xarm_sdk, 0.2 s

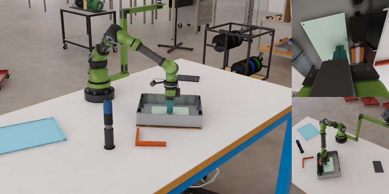R 460 73 48, 0 -1 -100, 64 -77 1, 3. Camera 1523 -1155 803, -65 65 -39, 71 71 0
arm.set_servo_cartesian([460.5, 72.7, 48.0, 179.5, 0.3, 40.0])
arm.set_gripper_position(25)

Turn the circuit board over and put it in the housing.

arm.set_servo_cartesian([460.6, 72.1, 46.0, 179.5, 0.3, 40.0])
arm.set_gripper_position(30)
